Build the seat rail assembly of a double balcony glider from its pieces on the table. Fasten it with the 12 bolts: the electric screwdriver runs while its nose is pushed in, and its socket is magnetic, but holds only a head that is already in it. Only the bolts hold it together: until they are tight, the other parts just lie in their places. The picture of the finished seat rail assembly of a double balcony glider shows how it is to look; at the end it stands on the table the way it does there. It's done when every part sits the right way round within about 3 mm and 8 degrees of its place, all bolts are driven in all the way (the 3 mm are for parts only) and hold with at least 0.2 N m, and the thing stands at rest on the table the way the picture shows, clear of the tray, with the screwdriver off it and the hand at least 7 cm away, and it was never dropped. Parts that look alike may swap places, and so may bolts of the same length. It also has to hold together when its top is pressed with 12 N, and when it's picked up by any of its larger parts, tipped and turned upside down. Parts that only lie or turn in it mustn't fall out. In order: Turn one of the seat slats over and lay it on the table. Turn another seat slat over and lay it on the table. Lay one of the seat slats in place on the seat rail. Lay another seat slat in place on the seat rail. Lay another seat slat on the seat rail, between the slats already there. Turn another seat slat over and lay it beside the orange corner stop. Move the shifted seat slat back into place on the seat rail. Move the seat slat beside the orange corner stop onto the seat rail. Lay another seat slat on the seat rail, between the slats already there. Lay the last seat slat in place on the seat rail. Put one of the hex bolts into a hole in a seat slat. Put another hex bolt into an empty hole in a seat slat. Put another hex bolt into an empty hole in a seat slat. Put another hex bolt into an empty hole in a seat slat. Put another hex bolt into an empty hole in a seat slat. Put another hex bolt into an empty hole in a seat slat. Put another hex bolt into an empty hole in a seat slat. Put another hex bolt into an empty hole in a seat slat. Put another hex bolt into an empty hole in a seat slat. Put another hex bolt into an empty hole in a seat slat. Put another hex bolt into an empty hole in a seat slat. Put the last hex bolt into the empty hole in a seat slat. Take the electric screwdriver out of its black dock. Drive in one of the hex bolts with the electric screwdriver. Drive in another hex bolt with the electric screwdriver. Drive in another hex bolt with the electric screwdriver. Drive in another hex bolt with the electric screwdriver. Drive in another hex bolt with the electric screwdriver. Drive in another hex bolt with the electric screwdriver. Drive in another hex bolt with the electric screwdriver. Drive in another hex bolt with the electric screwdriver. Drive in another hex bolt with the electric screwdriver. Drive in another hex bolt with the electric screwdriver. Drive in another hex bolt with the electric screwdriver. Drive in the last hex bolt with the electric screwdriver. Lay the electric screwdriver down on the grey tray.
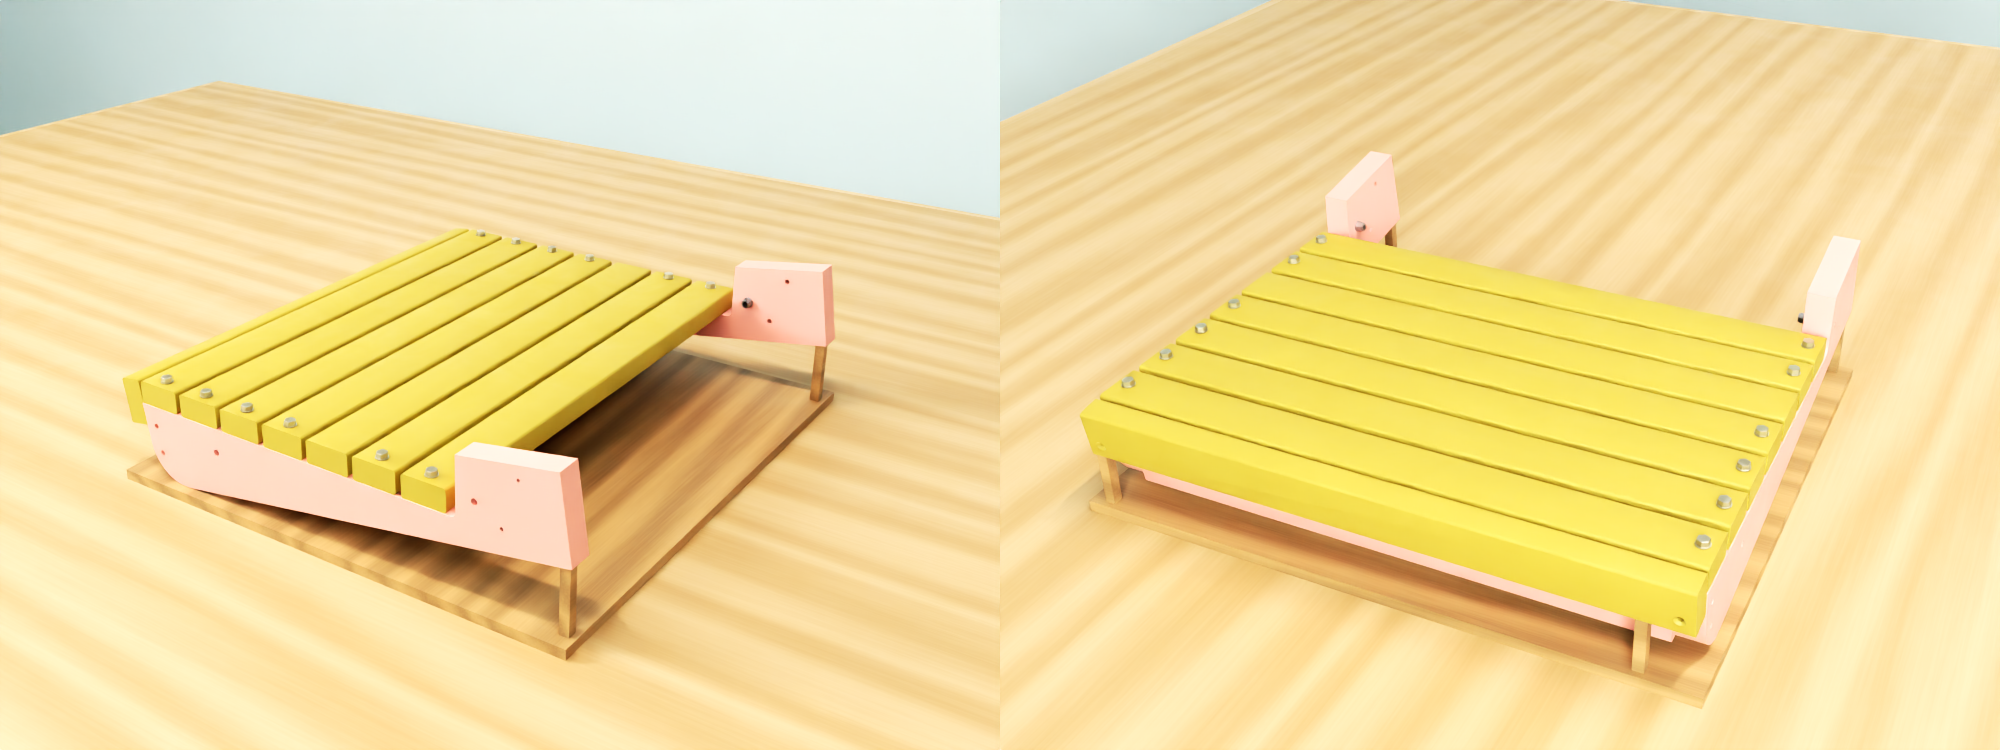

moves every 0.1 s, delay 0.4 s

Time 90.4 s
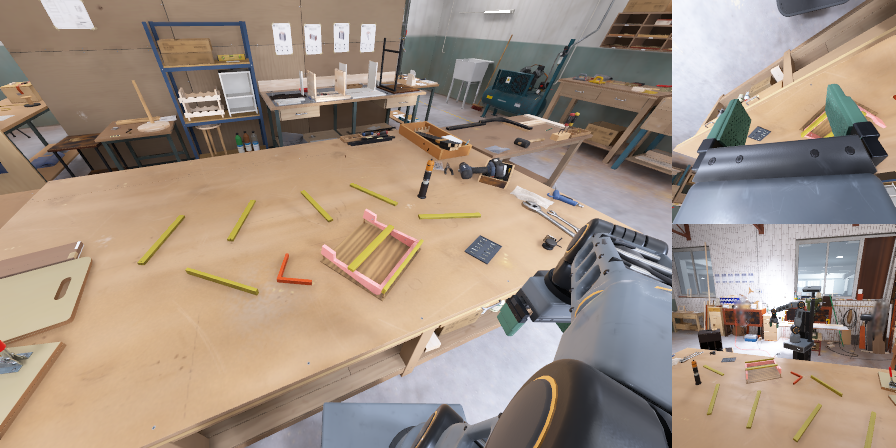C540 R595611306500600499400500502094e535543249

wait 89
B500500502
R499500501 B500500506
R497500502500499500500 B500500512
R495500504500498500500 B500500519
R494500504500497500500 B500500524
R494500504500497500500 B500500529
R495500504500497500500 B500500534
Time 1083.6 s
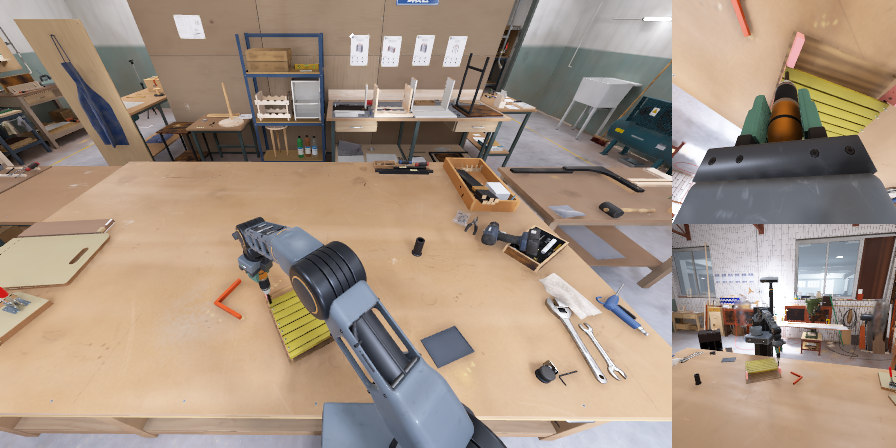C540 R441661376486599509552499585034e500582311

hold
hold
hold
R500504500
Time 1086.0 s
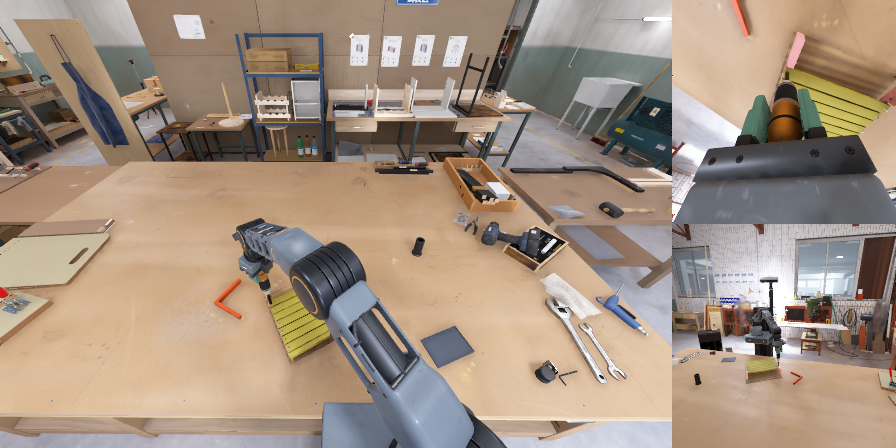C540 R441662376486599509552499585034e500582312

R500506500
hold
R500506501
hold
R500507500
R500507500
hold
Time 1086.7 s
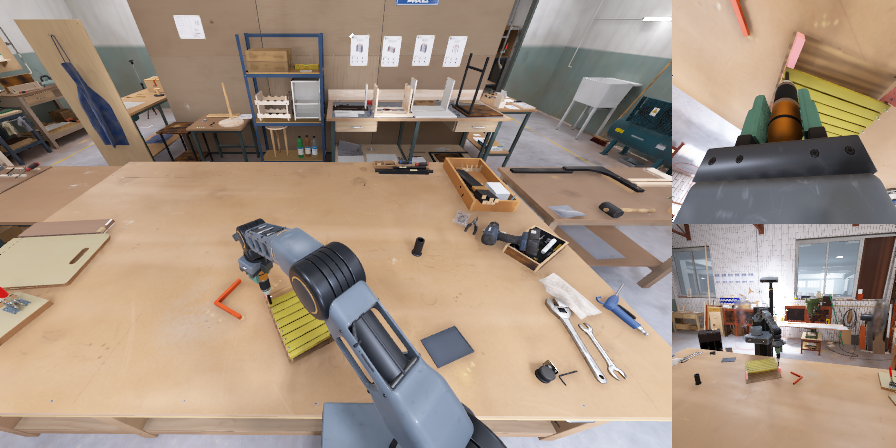C540 R441662376486599509552499585034e500582312

R500508501
hold
R500499500
hold
hold
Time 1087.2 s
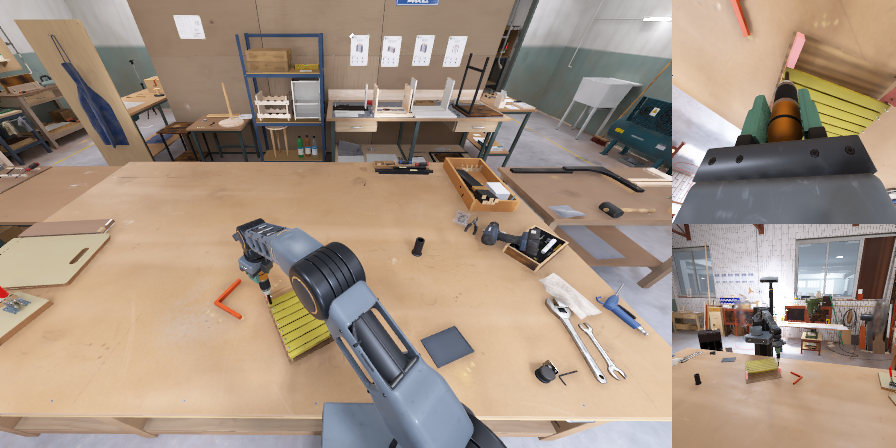C540 R441662376486599509552500585034e500583312

hold
hold
hold
hold
hold
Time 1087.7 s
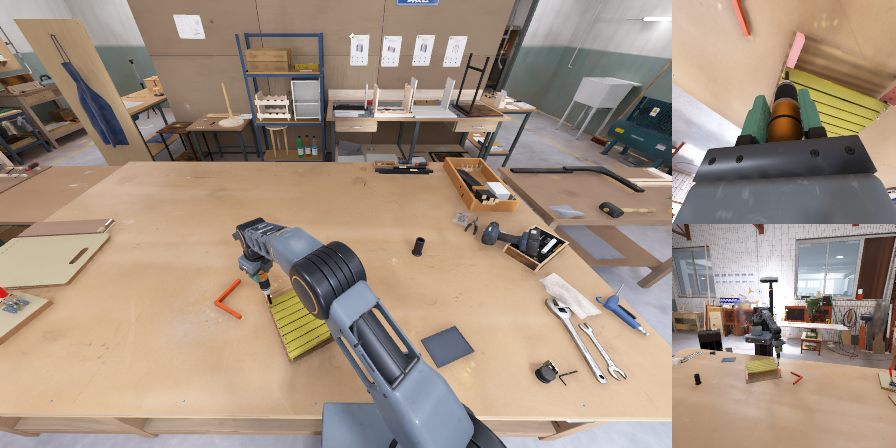C540 R441661376486599509552500585034e500582311

R500501500
hold
R500501500
R500500500
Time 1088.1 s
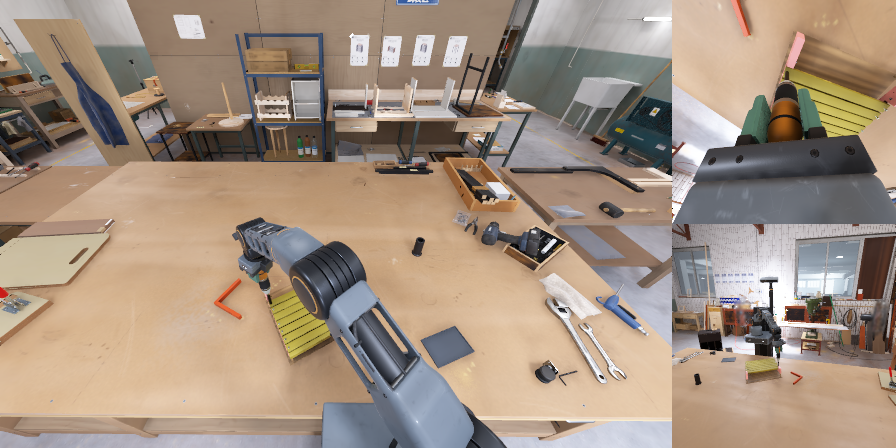C540 R441661376486599509552500585034e500582311

hold
hold
hold
hold
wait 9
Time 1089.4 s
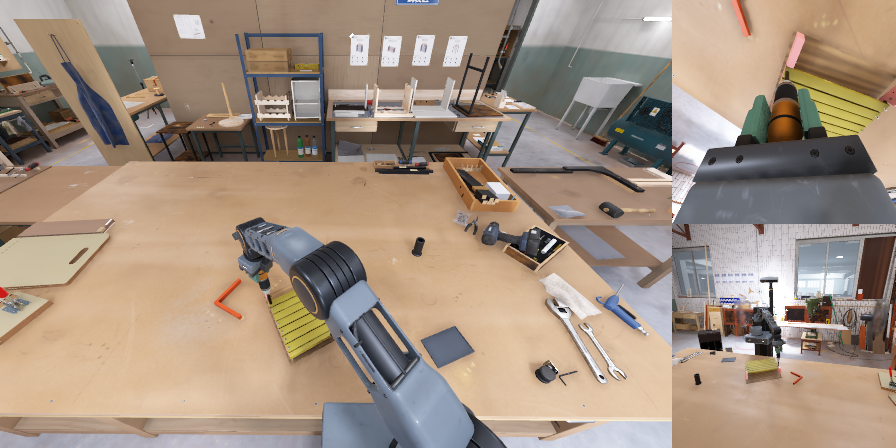C540 R441661376486599509552499585034e500582311

hold
hold
hold
hold
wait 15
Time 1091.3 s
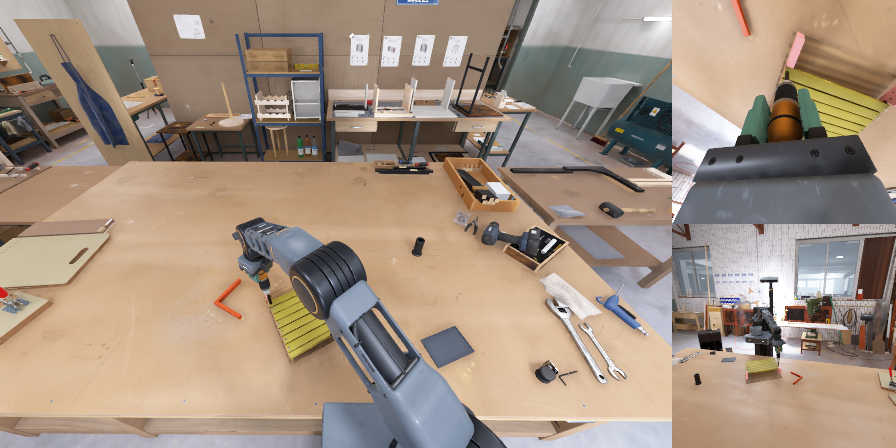C540 R441661376486599509552499585034e500582311

hold
hold
hold
hold
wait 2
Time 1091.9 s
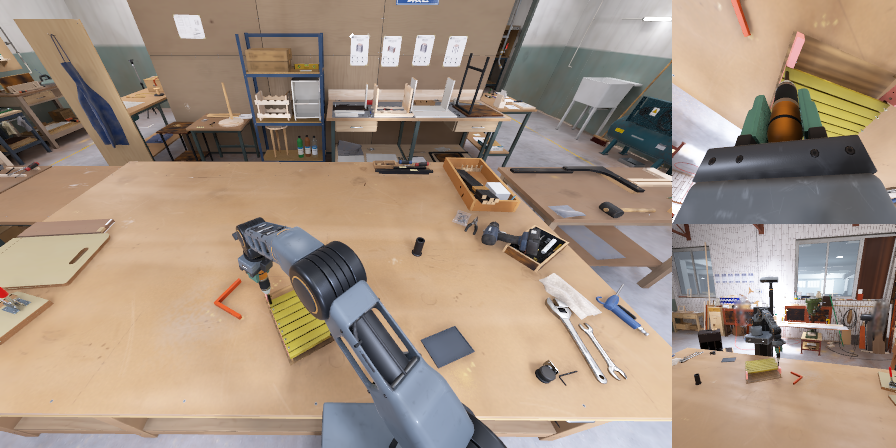C540 R441661376486599509552499585034e500582311

hold
hold
hold
R500498500
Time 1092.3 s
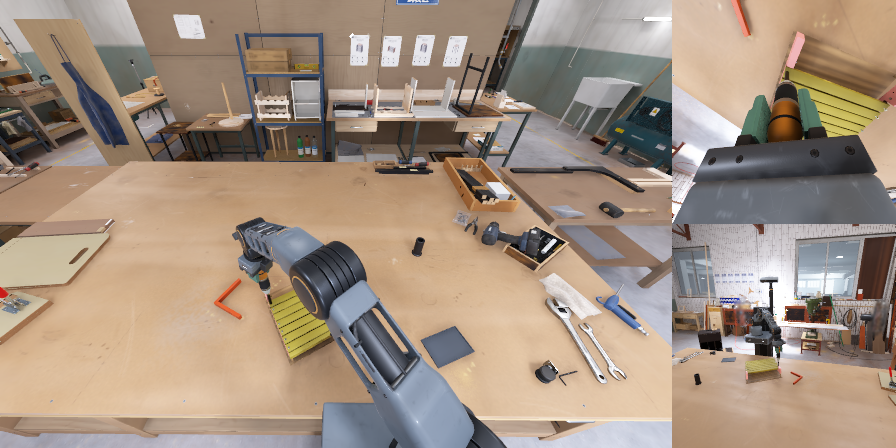C540 R441661376486599509552499585034e500582311

R502495500
R508491501500501500500
R519487501500504500500
R532490500500506499500
R540494501500508500500
R544495501500509500500
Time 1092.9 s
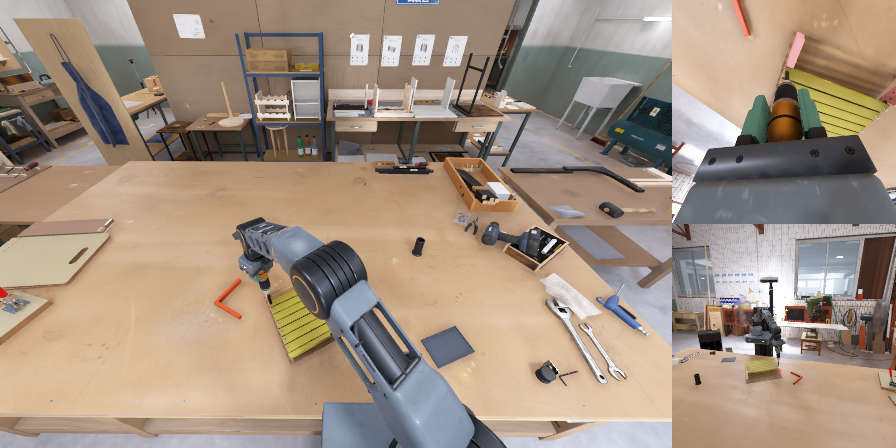C540 R443660376485598509553500585034e502580311

R547494500500509499500
R547494501500509499500
R546495502499510500500
R545496502499510500500
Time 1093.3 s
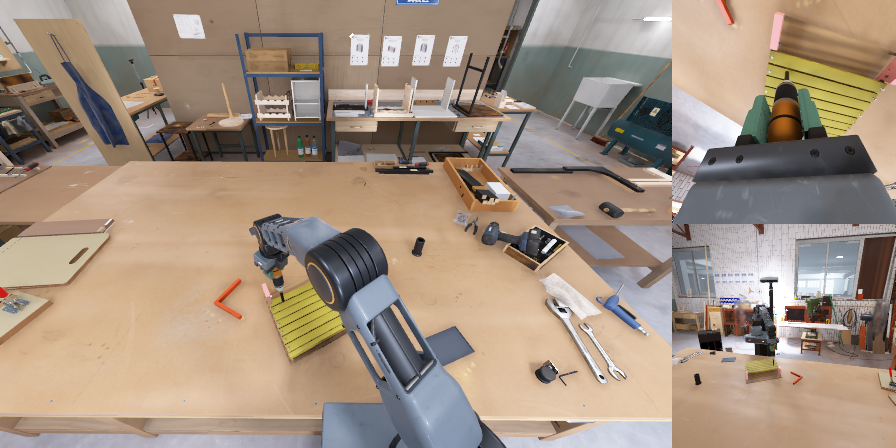C540 R456657376486598511561500580034e507573309

R545497501500509499500
R546498501500508499500
R547498500500508500500
R547498500500509500500
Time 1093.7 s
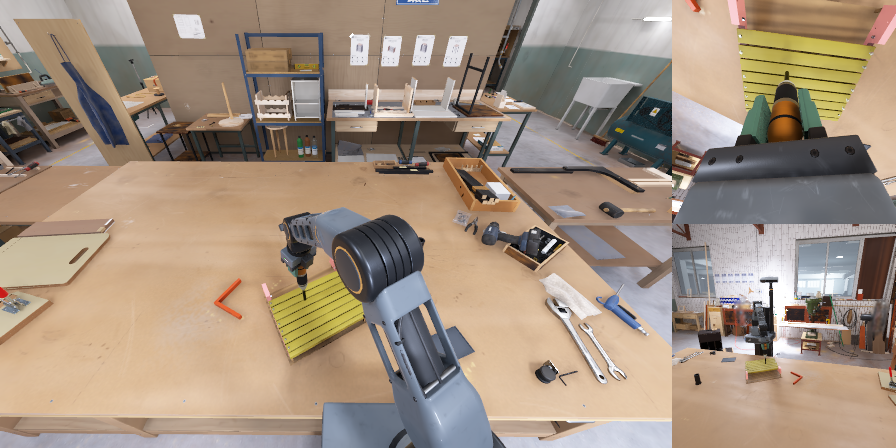C540 R479655376488599512573500569034e520563306

R548499500500509499500
R547500502500509499500
R546500503500509500500
R543500502500508500500
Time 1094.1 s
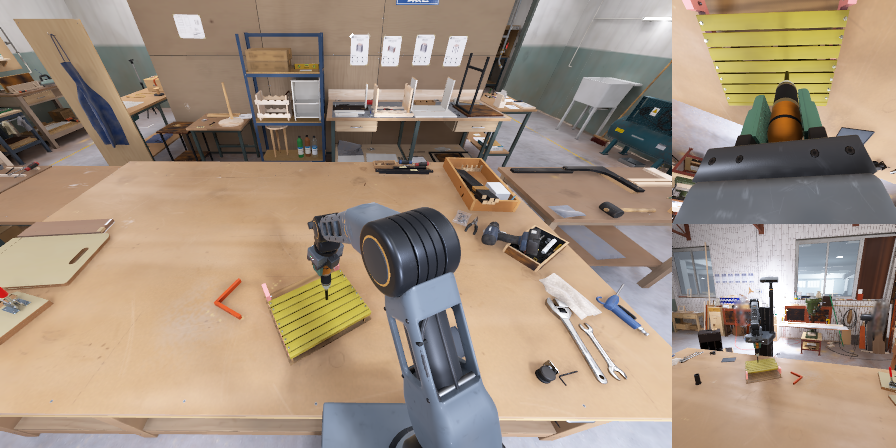C540 R496655377490598514580500560034e526559305

R537501501500506500500
R526501501499504500500
R515501501
R506500501
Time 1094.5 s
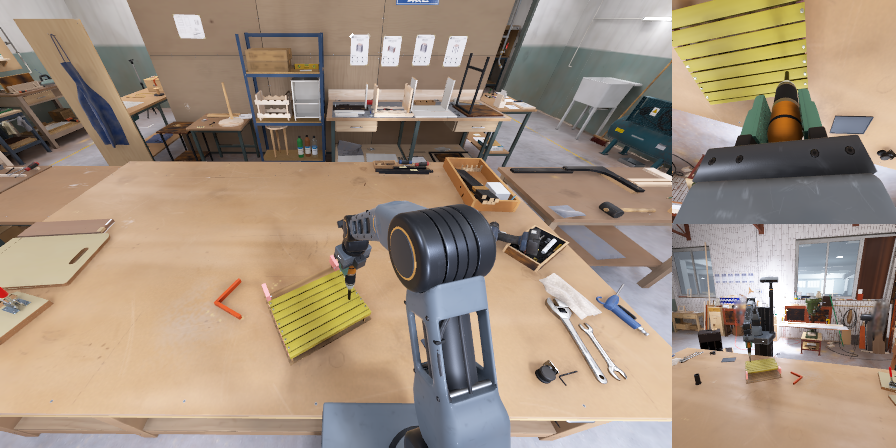C540 R517655377492598515587500549034e535556303

hold
hold
hold
hold
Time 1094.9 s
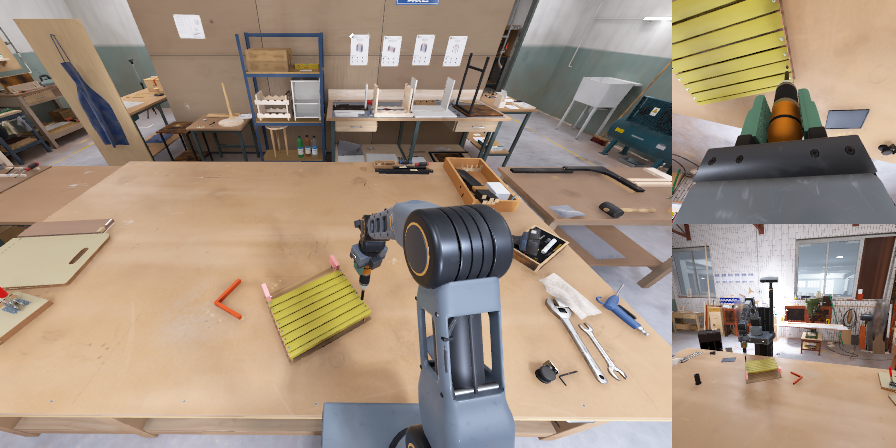C540 R526656378492599515589500545034e539555304

R500499499
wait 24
R499500501
R498501504
R498502505
R498502505
R498502504
R499501502
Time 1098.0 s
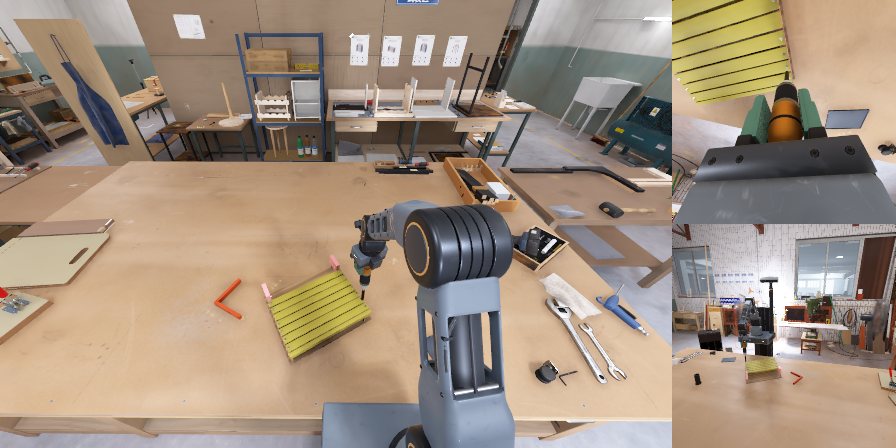C540 R526656378493599515589500545034e539556304

R500501500
R501501499
R501501499
R500501500
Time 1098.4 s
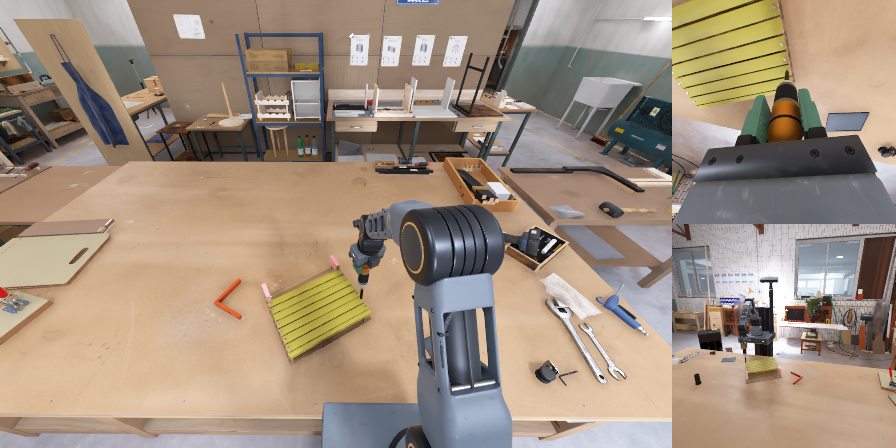C540 R525658380493599515589500545034e539557306

R500501500
R500502500
R500503500
R500504500
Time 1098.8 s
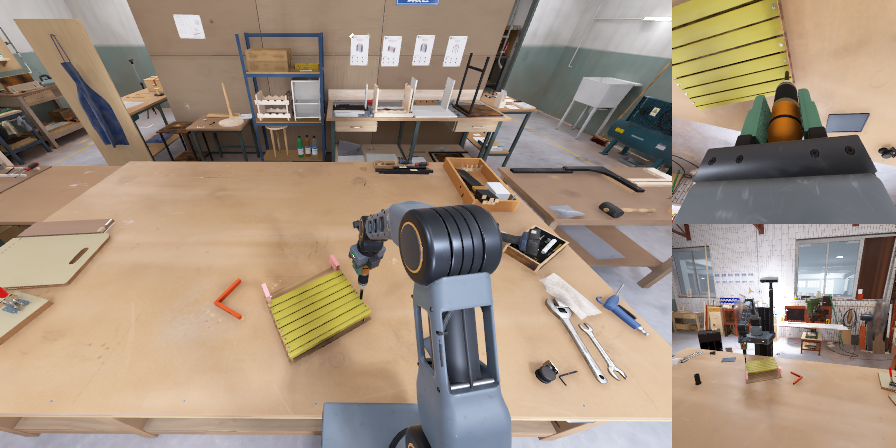C540 R525659380493599515589500545034e539558306

hold
R500503500
R500501499
R500499499
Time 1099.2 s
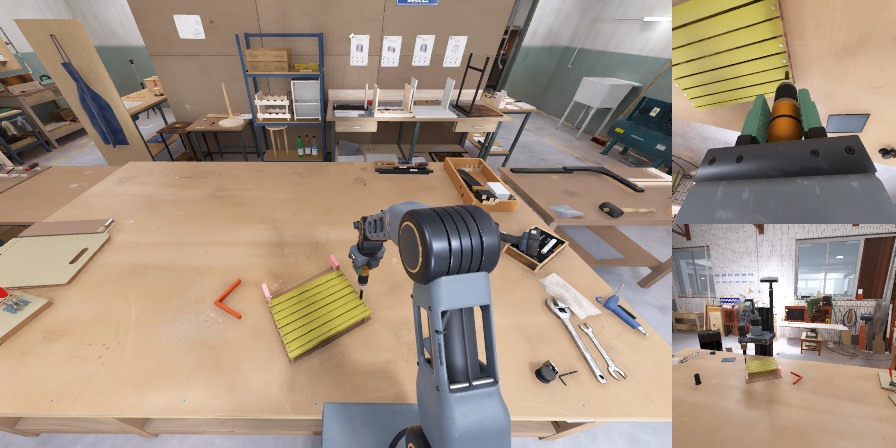C540 R525659380493599515589500545034e539558307

hold
hold
hold
hold
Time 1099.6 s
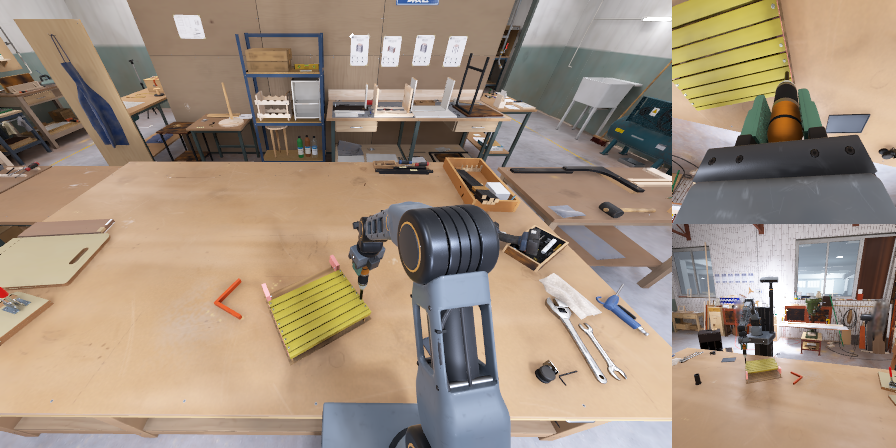C540 R525659380493599515589500545034e539558307

R500500500
hold
hold
hold
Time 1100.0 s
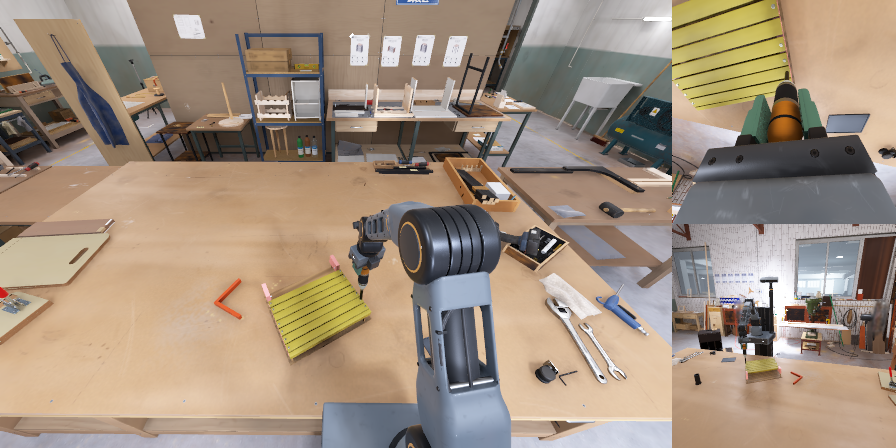C540 R525659380493599515589500545034e539558307

hold
hold
hold
hold
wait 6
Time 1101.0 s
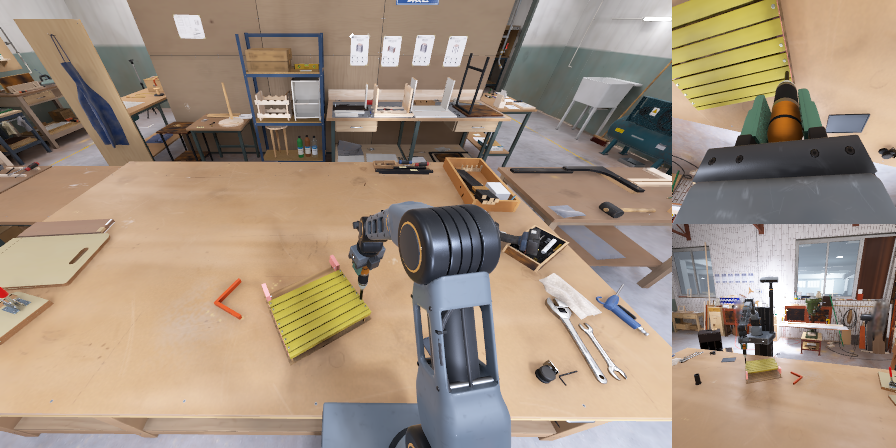C540 R525659380493599515589500545034e539558307

R500501500
R500502500
R500503500
R500503500
R500503500
R500503500
R500503500
R500503500
hold
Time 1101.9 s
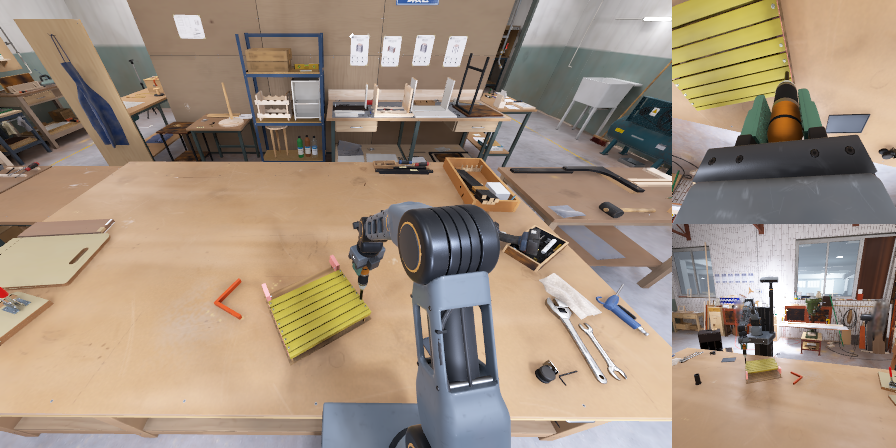C540 R525660380493599515589500545034e539558307

hold
R500503499
hold
R500503500
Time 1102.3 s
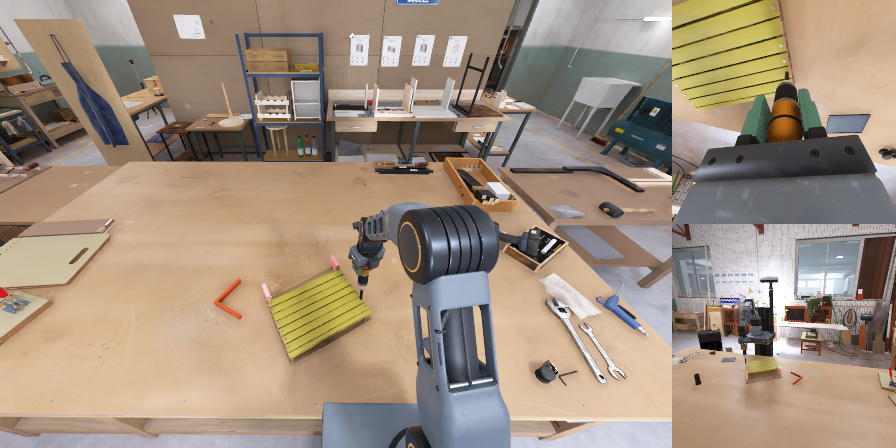C540 R525660380493599515589500545034e539558307

R500503500
hold
R500504500
hold
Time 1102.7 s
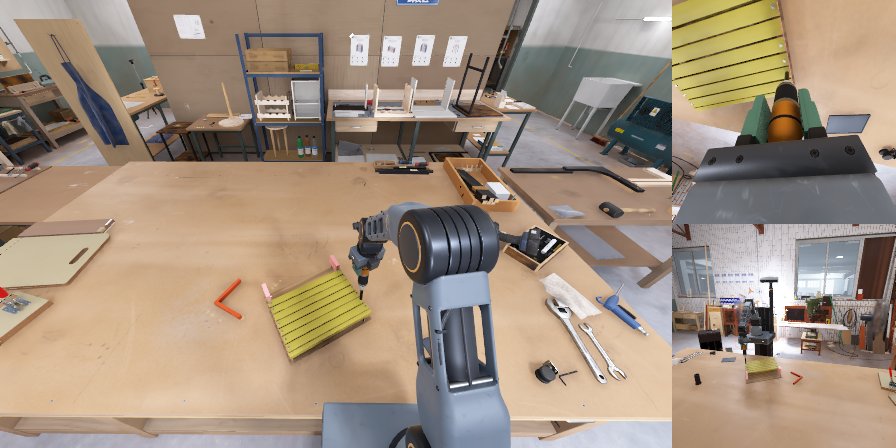C540 R525660380493599515589500545034e539558307

hold
hold
hold
hold
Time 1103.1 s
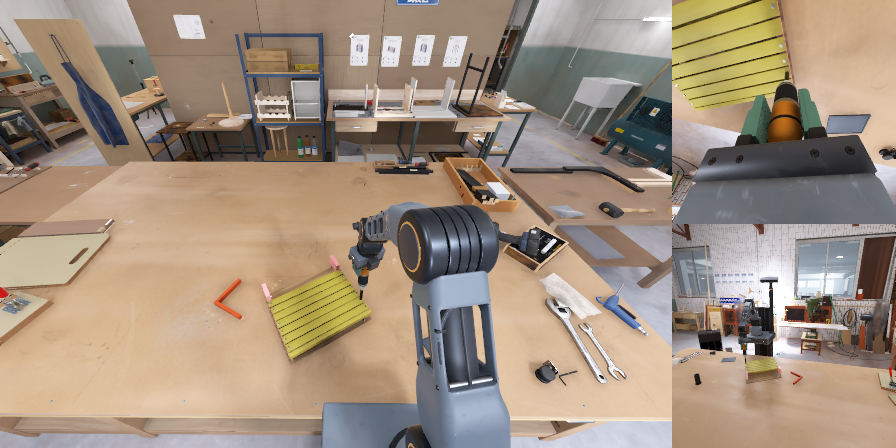C540 R525660380493599515589500545034e539558308

R499503500
hold
R500503500
R500503500500500500500
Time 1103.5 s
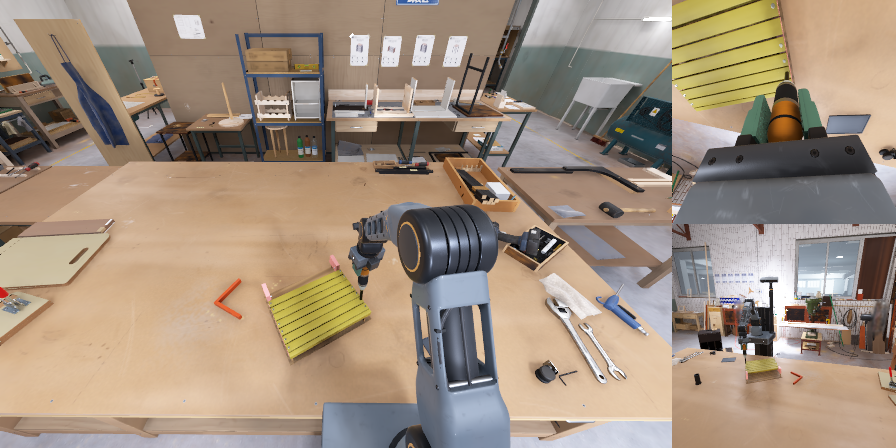C540 R525660380493599515589500545034e539558308

hold
hold
R500503501
hold
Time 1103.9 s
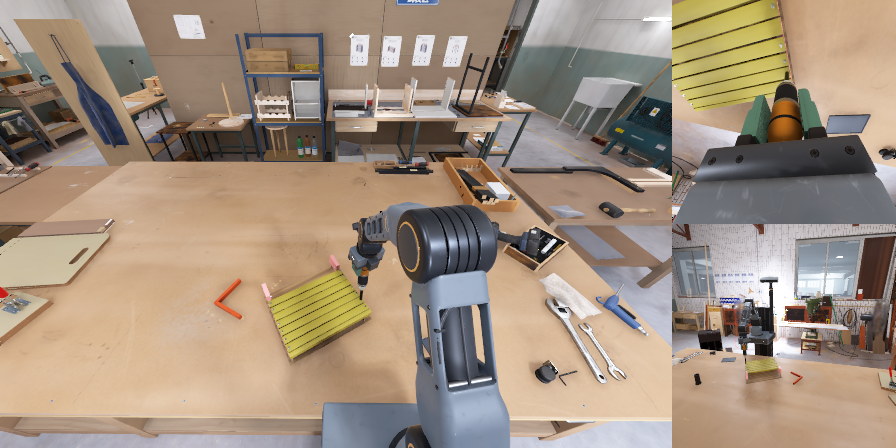C540 R525661380493599515589500545034e538558308

R500503500
hold
hold
hold
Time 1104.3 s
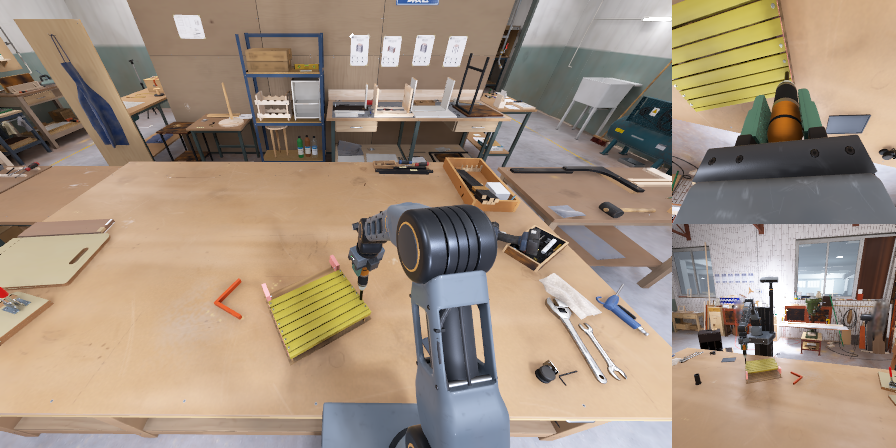C540 R525661381493599515589500545034e538559308

hold
R500503500
hold
R500503500
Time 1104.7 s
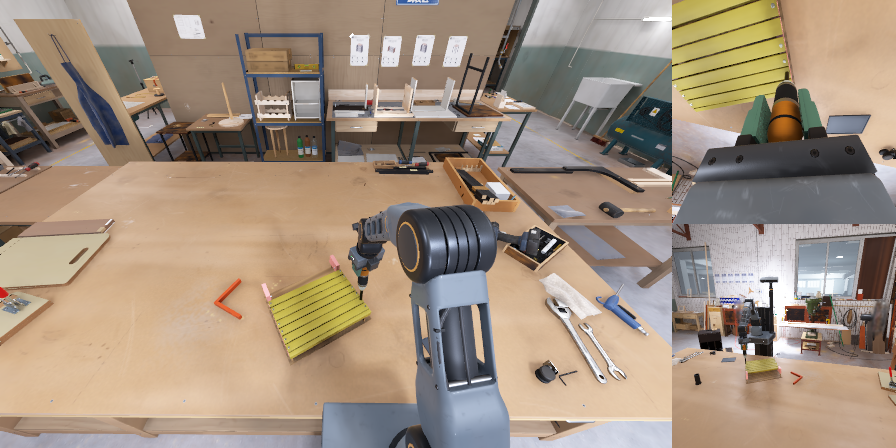C540 R525661381493599515589500545034e538559308

hold
hold
R500503500
hold
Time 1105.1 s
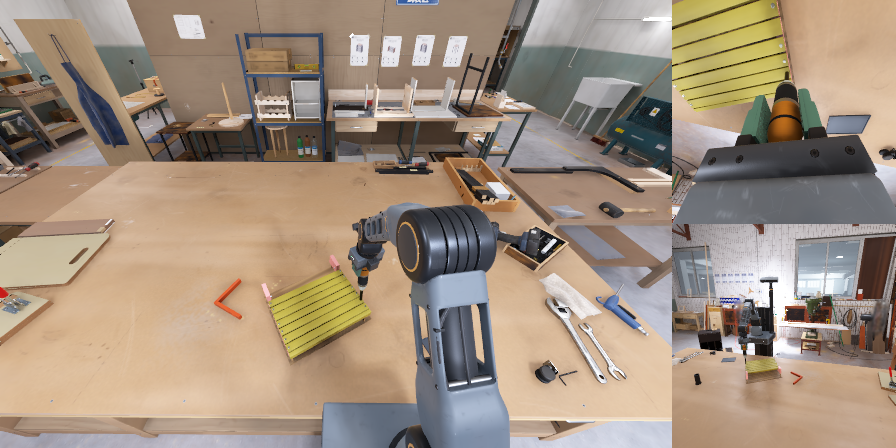C540 R525661380493599515589500545034e538559308

hold
R500503500
R500504500
hold
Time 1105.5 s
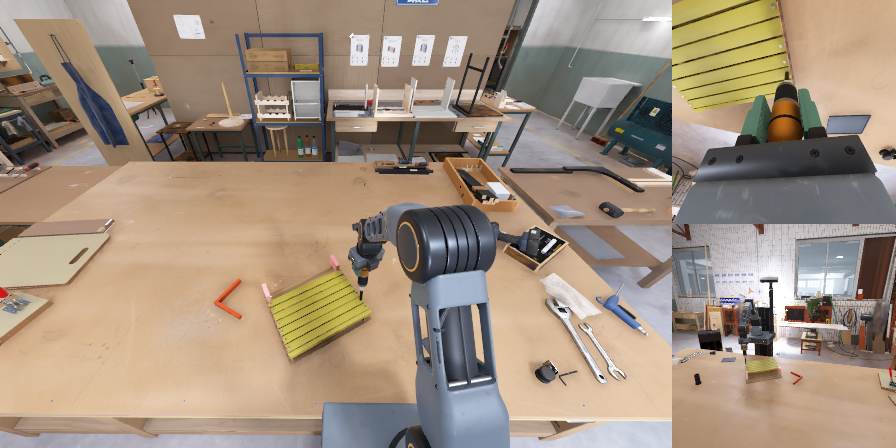C540 R525661381493599515589499545034e538559308

hold
hold
hold
R500504500
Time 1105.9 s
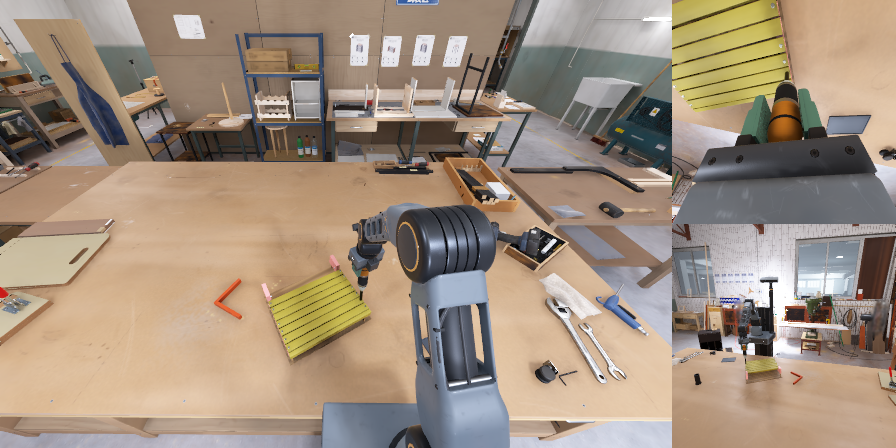C540 R525662381493599515589500545034e538559308

hold
hold
R501504500
hold
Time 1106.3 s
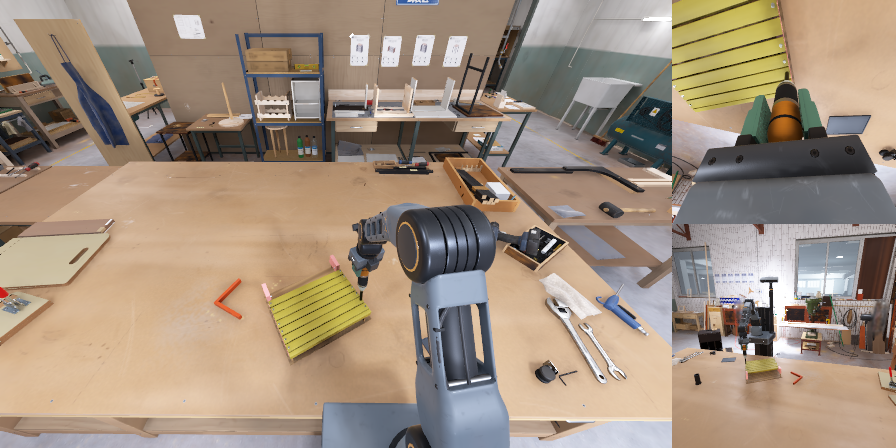C540 R525662381493599515589500545034e538559308

hold
R500505500
hold
hold
R500505501
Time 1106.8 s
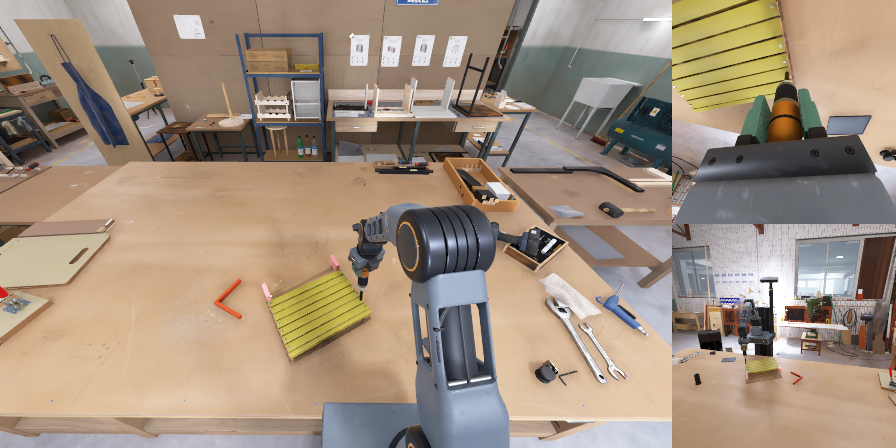C540 R525662381493599515589500545034e538559308

R500499501
hold
hold
hold
hold
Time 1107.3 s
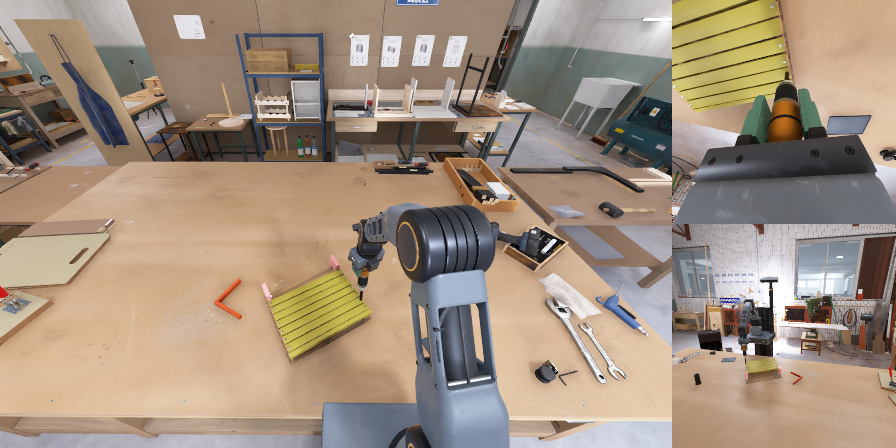C540 R525662381493599515589500545034e538559308

hold
hold
R500500500
R501499500
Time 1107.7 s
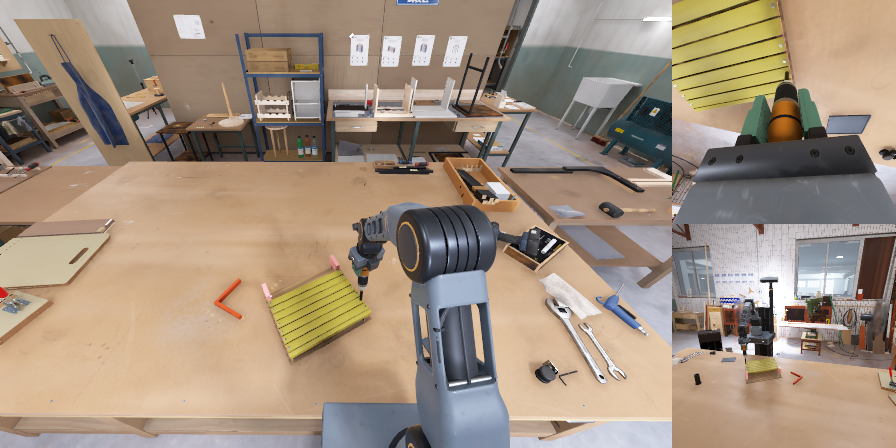C540 R525661381493599515589500545034e538559308

hold
hold
R500500501
hold
hold
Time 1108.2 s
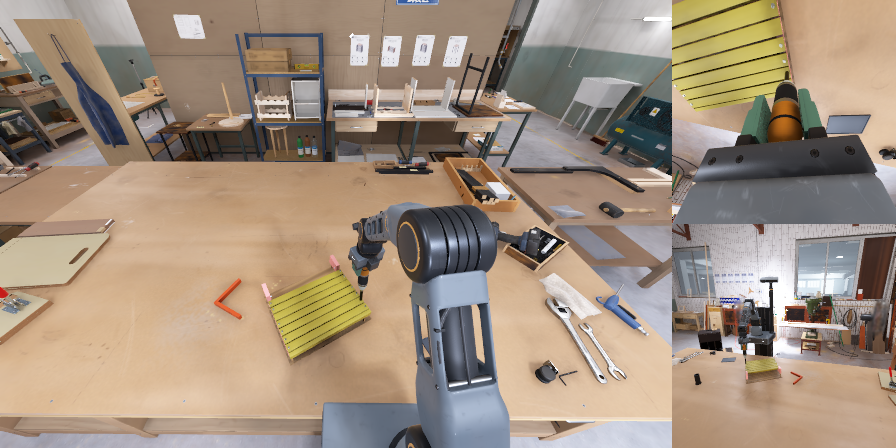C540 R525661380493599515589500545034e539558308

hold
hold
hold
hold
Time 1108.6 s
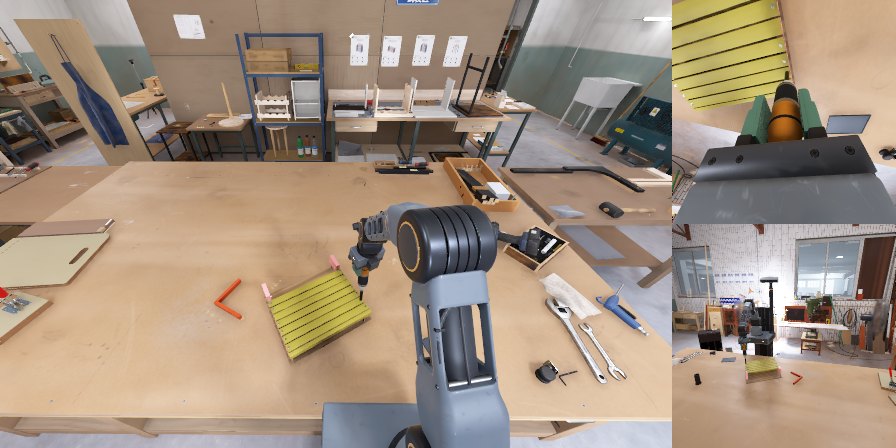C540 R525661381493599515589500545034e539559308

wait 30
R500498500
R500493500
R499488500501500499500
R498488502
R496494505
R494498511
R493499513500499500500
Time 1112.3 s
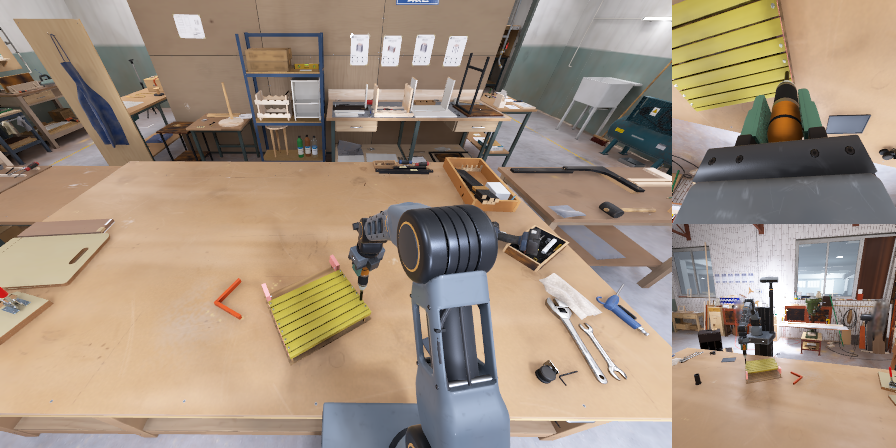C540 R525660380493599515589500545034e539558307

R494499511
R496499507500499500500
R498500503
R499501501
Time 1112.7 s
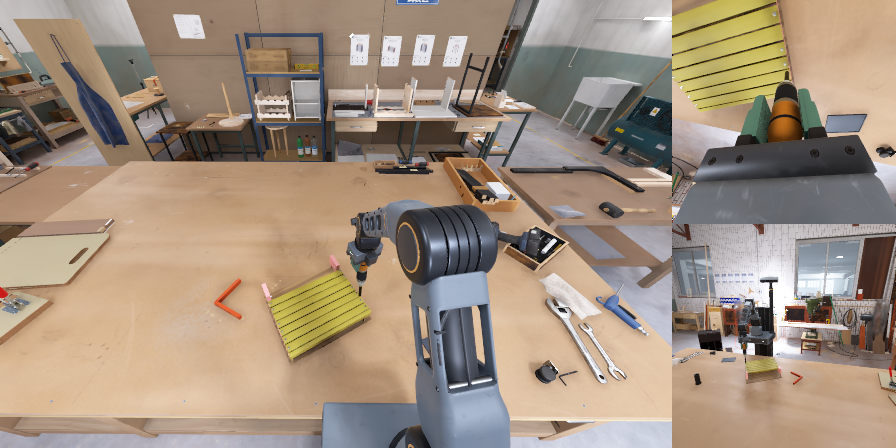C540 R523657384494599515589499545034e537559308

R500501500
R500501499
R500501499
R500501500
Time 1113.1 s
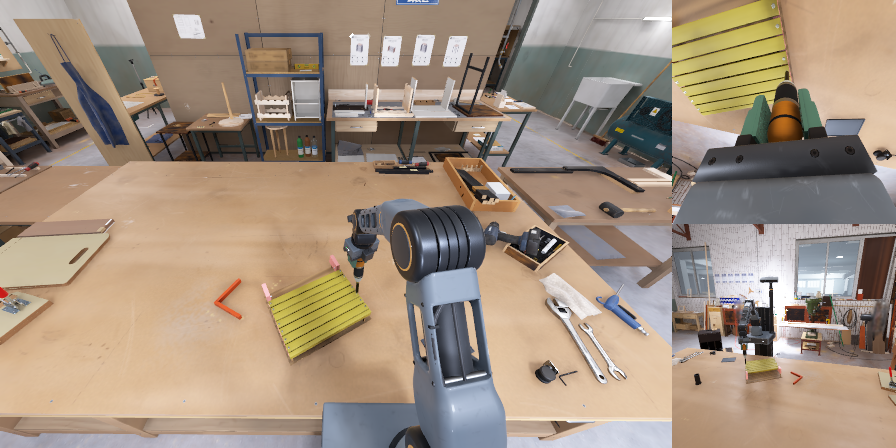C540 R522658387493599515589499546034e537561310

R500502500
R500503500
R500505500
R500505501
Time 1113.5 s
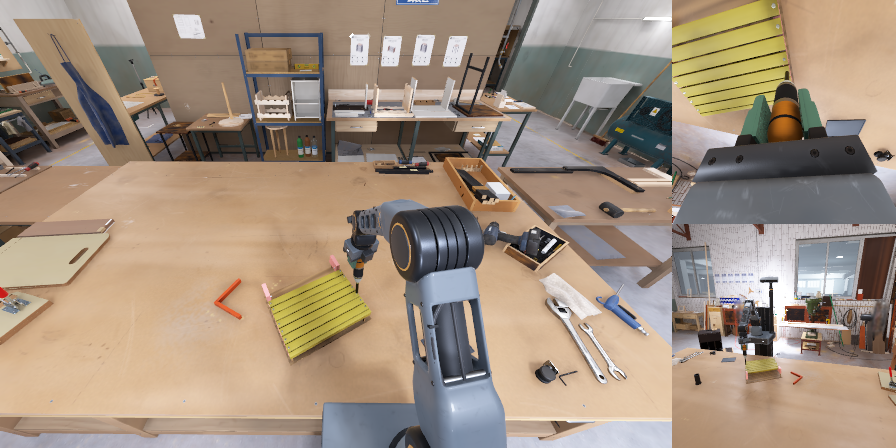C540 R522659386493599515589499546034e537561310

hold
hold
R500500500
R501498499
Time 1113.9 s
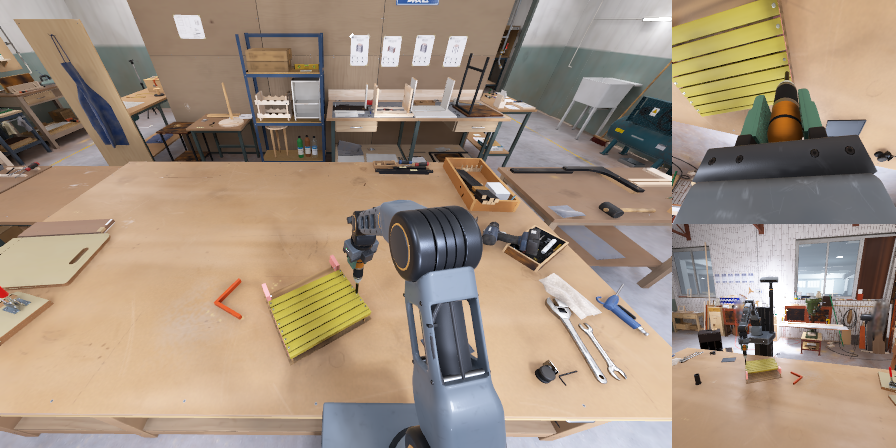C540 R521659387493599515589499546034e537562311

hold
hold
hold
hold
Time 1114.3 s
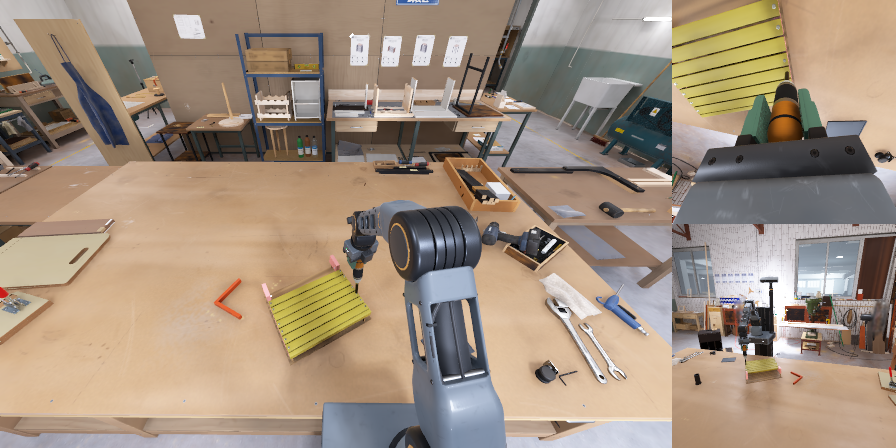C540 R521659387493599515589499546034e537561311

hold
hold
hold
hold
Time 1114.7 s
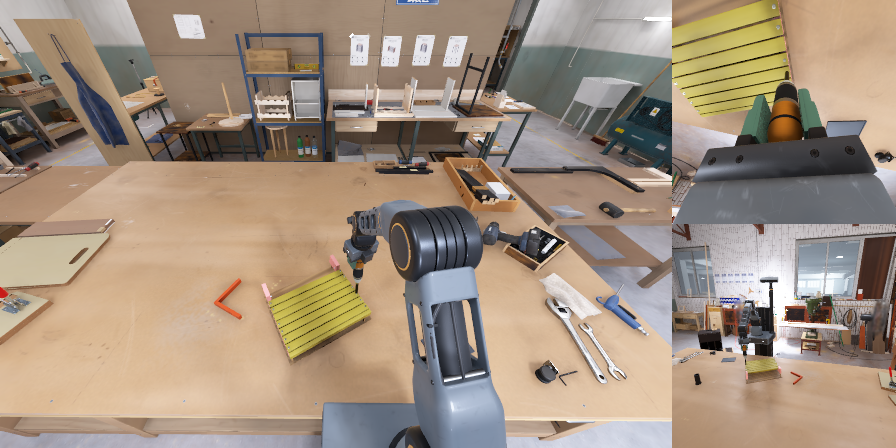C540 R521659387493599515589499546034e537561311

hold
hold
hold
hold
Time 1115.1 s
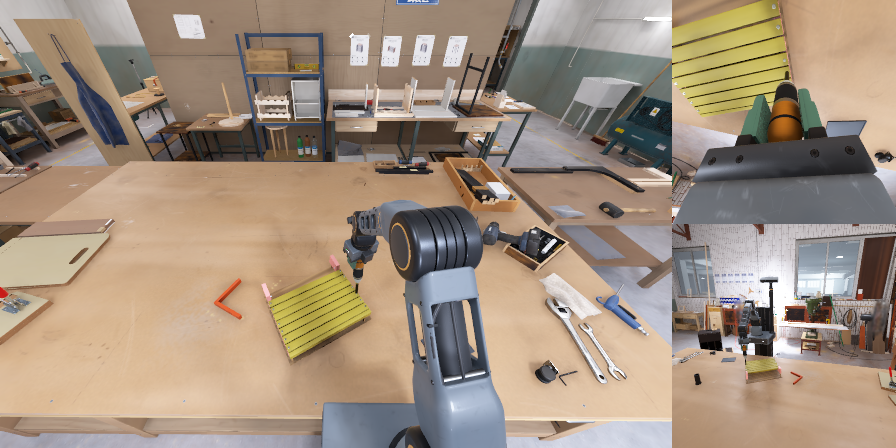C540 R521659387493599515589499546034e537561311

hold
hold
hold
hold
